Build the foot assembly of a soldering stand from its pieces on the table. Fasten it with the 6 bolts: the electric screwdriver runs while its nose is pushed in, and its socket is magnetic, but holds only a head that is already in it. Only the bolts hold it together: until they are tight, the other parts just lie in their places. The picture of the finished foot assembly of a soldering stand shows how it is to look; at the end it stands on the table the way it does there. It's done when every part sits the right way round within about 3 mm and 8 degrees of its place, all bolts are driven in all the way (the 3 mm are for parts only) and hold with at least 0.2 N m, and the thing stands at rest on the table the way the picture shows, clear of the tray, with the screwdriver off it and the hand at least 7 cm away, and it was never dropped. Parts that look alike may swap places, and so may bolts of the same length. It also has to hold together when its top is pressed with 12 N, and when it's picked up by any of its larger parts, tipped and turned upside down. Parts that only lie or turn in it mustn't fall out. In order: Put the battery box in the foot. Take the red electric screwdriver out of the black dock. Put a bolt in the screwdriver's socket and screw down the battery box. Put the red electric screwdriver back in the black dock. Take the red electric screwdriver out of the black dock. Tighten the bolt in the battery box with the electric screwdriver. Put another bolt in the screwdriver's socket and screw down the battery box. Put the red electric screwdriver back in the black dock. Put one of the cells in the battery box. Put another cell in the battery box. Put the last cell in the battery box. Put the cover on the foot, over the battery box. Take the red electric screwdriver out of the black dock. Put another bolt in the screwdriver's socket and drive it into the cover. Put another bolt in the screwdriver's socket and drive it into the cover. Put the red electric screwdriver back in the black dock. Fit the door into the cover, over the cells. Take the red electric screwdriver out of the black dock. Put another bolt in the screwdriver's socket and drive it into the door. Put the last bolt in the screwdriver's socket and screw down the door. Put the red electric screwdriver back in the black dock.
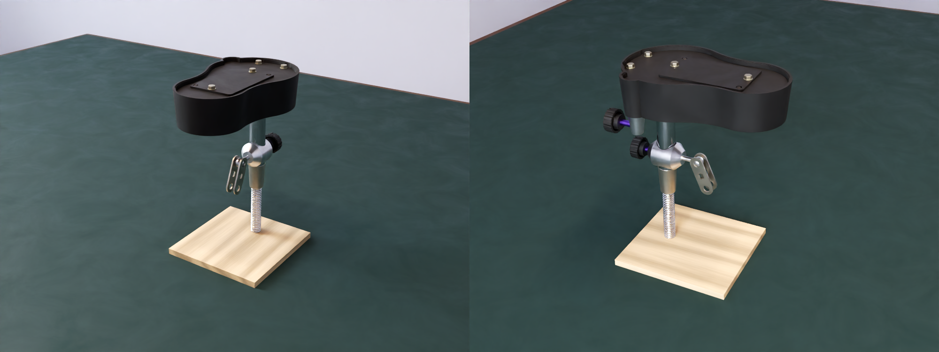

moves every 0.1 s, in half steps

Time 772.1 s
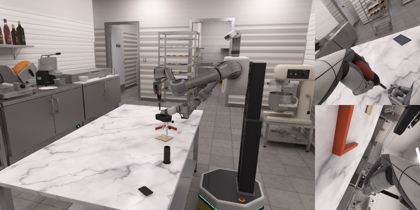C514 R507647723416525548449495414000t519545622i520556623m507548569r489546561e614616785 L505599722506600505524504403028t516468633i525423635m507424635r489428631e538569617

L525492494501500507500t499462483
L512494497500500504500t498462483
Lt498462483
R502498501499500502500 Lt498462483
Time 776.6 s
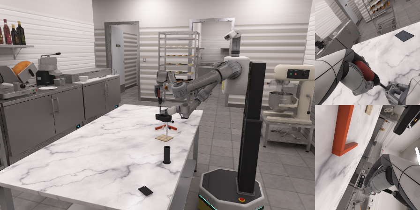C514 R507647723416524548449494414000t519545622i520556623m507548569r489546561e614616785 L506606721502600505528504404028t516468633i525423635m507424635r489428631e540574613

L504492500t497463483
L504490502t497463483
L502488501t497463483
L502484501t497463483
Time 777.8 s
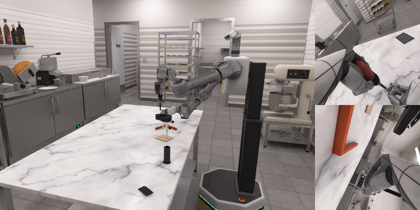C514 R507647723416524548449494414000t519545622i520556623m507548569r489546561e614616785 L506599721502600505528504404028t516468633i525423635m507424635r489428631e539570614

Lt497463483
Lt496463483
Lt496463483
Lt496463483
Lt496463483
Lt496463483
Lt496463483
Lt496463483
Lt496463483
L503496499t496463483
L503500499t496463483
L503506499t496463483
L503514497t496463483
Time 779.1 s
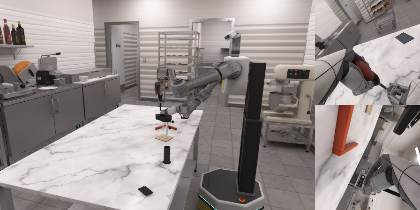C514 R507647723416524548449494414000t519545622i520556623m507548569r489546561e614616785 L507600721502600505528504404028t516468633i525423635m507424635r489428631e539570613

L503516497t496463483
L503514497t496463483
L504510500t496463483
L504506500t496463483
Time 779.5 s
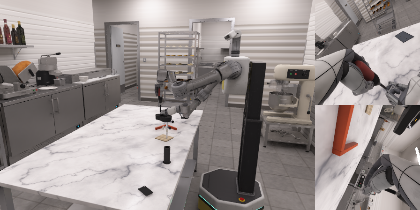C514 R507647723416524548449494414000t519545622i520556623m507548569r489546561e614616785 L507604720502600505528504404028t516468633i525423635m507424635r489428631e540572613

Lt496463483
L503498499t496463483
L503496499t496463483
Lt496463483
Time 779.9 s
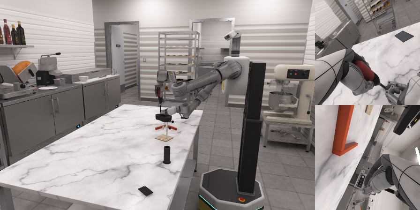C514 R507647723416524548449494414000t519545622i520556623m507548569r489546561e614616785 L507605720502600505528504404028t516468633i525423635m507424635r489428631e540573613

Lt496463483
Lt496463483
Lt496463483
Lt496463483
L502496501t496463483
L501498503t496463483
L500500504t496463483
L501500503t496463483
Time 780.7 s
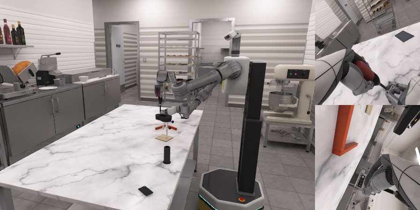C514 R507647723416524548449494414000t519545622i520556623m507548569r489546561e614616785 L506605721502600505528504404028t516468633i525423635m507424635r489428631e540573613

L502500501t495463483
R503496499 L502500501t495463483
L502500501t495463483
L502500501t495463483
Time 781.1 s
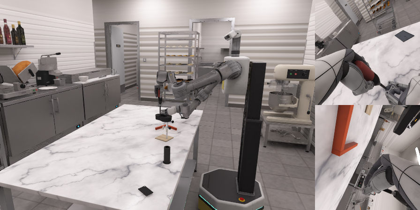C514 R507647723416524548449494414000t519545622i520556623m507548569r489546561e614616785 L506606721502600505528504404028t516468633i525423635m507424635r489428631e540574613

L502500501t495463483
L502500501t495463483
Lt495463483
Lt495463483
Lt495463483
L503494499t495463483
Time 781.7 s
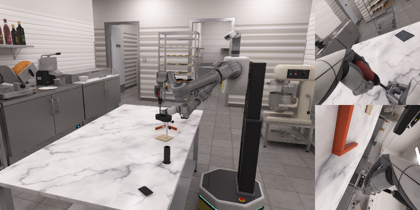C514 R507647723416524548449494414000t519545622i520556623m507548569r489546561e614616785 L506607721502600505528504404028t516468633i525423635m507424635r489428631e540574614

L504490500t495463483
L504488502t495463483
L502484501t495463483
L502482501t495463483
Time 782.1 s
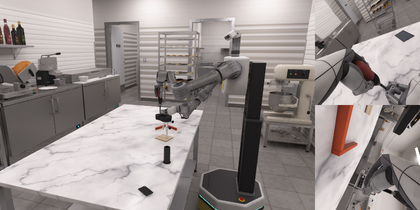C514 R507647723416524548449494414000t519545622i520556623m507548569r489546561e614616785 L506605721502600505528504404028t516468633i525423635m507424635r489428631e540573614

L502480501t495463483
R502500501t500504498i500497499 L502478501t495463483
Rt500504498 L504476500t495463483
R503496499 L503498499t495463483
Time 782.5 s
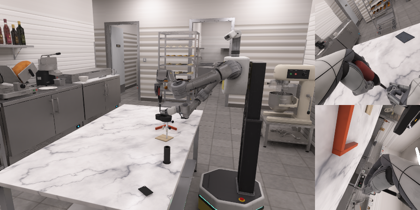C514 R507647723416524548449494414000t519546622i520555622m507548569r489546561e614616785 L506602721502600505528504404028t516468633i525423635m507425635r489428631e539571614

L502508501t495463483
Lt495463483
R502498501 Lt495463483
Lt495463483
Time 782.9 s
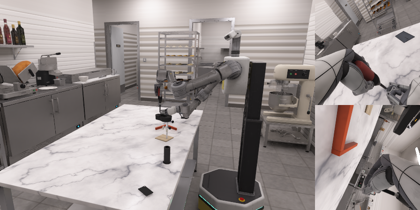C514 R507647723416524548449494414000t519546622i520555622m507548569r489546561e614616785 L506603721502600505528504404028t516468633i525423635m507425635r489428631e540572614

Lt495463483
Lt495463483m500512495
Lt495463483
Lt495463483
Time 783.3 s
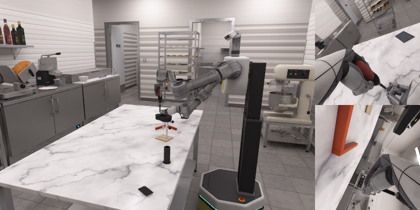C514 R507647723416524548449494414000t519546622i520555622m507548569r489546561e614616785 L506603721502600505528504404028t516468633i525423635m507425635r489428631e540572614

Lt495463483
Lt495463483
Lt495463483
Lt495463483
Lt495463483
Lt495463483
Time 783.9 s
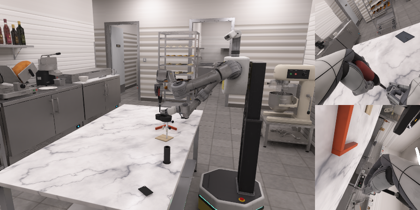C514 R507647723416524548449494414000t519546622i520555622m507548569r489546561e614616785 L506603721502600505528504404028t516468633i525423635m507425635r489428631e540572614

Lt495463483
Lt495462483
Lt495462483
Lt495463483
Lt495463483
Lt495463483
Lt495462483
Lt495462483
Lt495463483
Lt495463483
Lt495463483
Lt495462483m500511496
Lt495462483
Lt495463483
Lt495463483
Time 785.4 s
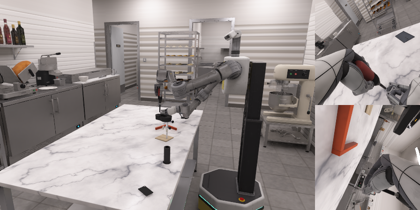C514 R507647723416524548449494414000t519546622i520555622m507548569r489546561e614616785 L506603721502600505528504404028t516468633i525423635m507425635r489428631e540572614

Lt495463483
Lt495463483
Lt495462483
Lt495462483
Rt501509496i502492496m500500501r500500501 L503492499t495463483
Rt502518491i504484490m500500502 L505486498t495463483
